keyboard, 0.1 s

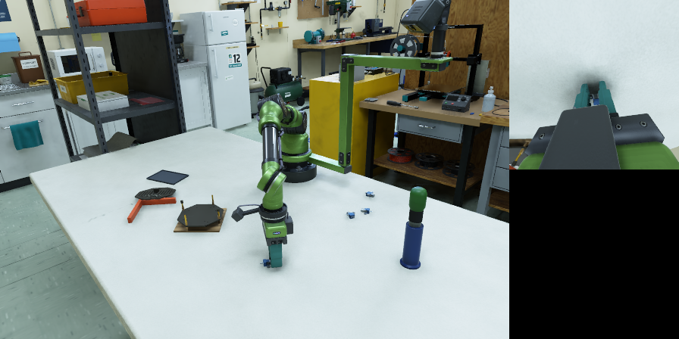R 17 576 780, 0 100 0, 10 0 -99, 20. Camera 590, -2 38 92, 100 6 0

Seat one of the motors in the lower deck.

> x20
